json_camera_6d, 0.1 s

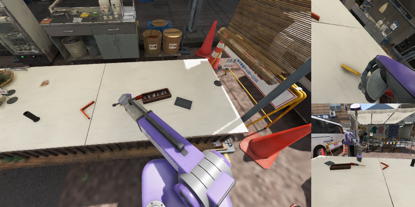R -247 -7 1047, 4 52 85, -27 -82 51, 0, tips 18 43 103, 20 53 102, 7 33 74, -8 29 67, -17 31 60. Base. Head -5 54. Camera 1653, 0 -59 -81
{"arm": {"position": [-0.247, -0.007, 1.047], "rotation": [-0.962, 0.251, -0.104, -0.268, -0.816, 0.513], "gripper": 0.000, "thumb": [0.018, 0.043, 0.103], "index": [0.020, 0.053, 0.102], "middle": [0.007, 0.033, 0.074], "ring": [-0.008, 0.029, 0.067], "little": [-0.017, 0.031, 0.060]}, "base": [0.000, 0.000, 0.000], "head": [-0.088, 0.942]}

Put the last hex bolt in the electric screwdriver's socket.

{"arm": {"position": [-0.300, 0.006, 1.058], "rotation": [-0.965, 0.246, -0.096, -0.260, -0.821, 0.508], "gripper": 0.000, "thumb": [0.018, 0.045, 0.102], "index": [0.020, 0.052, 0.101], "middle": [0.007, 0.033, 0.074], "ring": [-0.009, 0.029, 0.066], "little": [-0.017, 0.031, 0.061]}, "base": [0.000, 0.000, 0.000], "head": [-0.088, 0.942]}
